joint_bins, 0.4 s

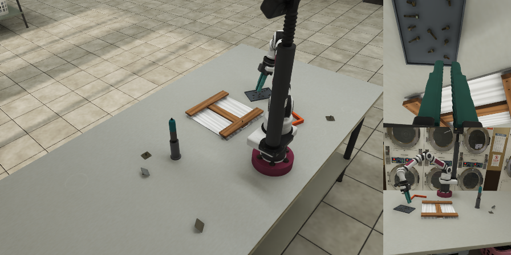R joints 57 57 67 -5 77 -143, 319 -369 64, 15 27 -95, -83 56 3, 10. Camera -442 906 975, 55 -55 -62, -73 -68 -5

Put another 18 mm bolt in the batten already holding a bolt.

123 159 65 90 167 76 33
